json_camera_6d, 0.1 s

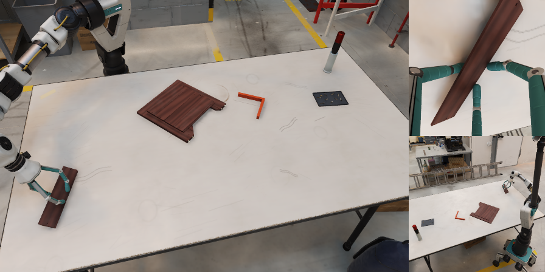R -523 219 1131, 36 62 69, 93 -19 -31, 39, tips 0 -25 199, 23 13 199, -23 13 199. Base. Camera 1783, 1 -66 -76
{"arm": {"position": [-0.523, 0.219, 1.131], "rotation": [0.060, -0.758, 0.650, 0.930, -0.195, -0.313], "gripper": 0.039, "thumb": [0.000, -0.025, 0.199], "index": [0.023, 0.013, 0.199], "middle": [-0.023, 0.013, 0.199]}, "base": [0.000, 0.000, 0.000]}

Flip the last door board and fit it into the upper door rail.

{"arm": {"position": [-0.523, 0.220, 1.134], "rotation": [0.060, -0.756, 0.652, 0.986, -0.055, -0.155], "gripper": 0.051, "thumb": [0.000, -0.036, 0.199], "index": [0.029, 0.017, 0.199], "middle": [-0.029, 0.016, 0.199]}, "base": [0.000, 0.000, 0.000]}
